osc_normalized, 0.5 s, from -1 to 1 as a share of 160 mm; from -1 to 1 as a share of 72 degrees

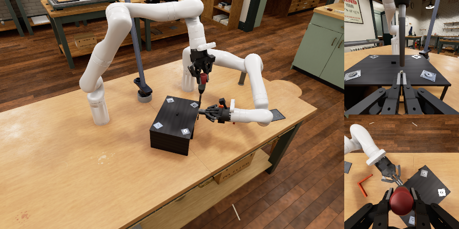R 446 103 372, 38 0 -93, 0 -100 0, 36. L 466 118 168, -75 -65 -12, -65 76 0, 2. Camera 1112 -519 932, -62 42 -66, 54 84 2

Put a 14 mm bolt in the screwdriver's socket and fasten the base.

[0.007, -0.011, -0.167, 0.000, 0.000, 0.000, 0.39, -0.013, -0.007, -0.136, 0.000, 0.000, 0.000, 0.99]
